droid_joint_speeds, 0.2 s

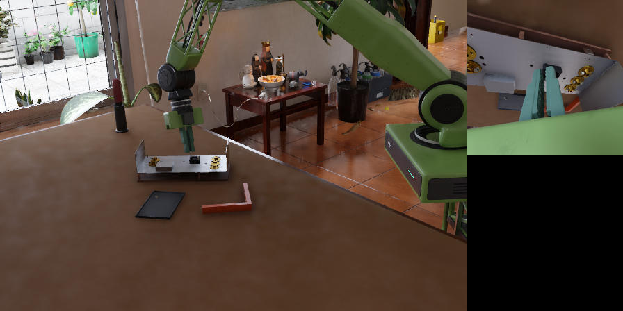R joints 20 48 107 22 40 -155, 768 -193 50, -12 30 -95, -90 -44 -2, 6. Torso joints 632. Base. Camera 624 1420 725, 0 -92 -39, -100 1 -4

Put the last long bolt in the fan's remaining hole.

[-0.01, 0.02, 0.00, 0.01, -0.02, -0.01, 1.00, 0.000, 0.000, 0.000, 0.00]
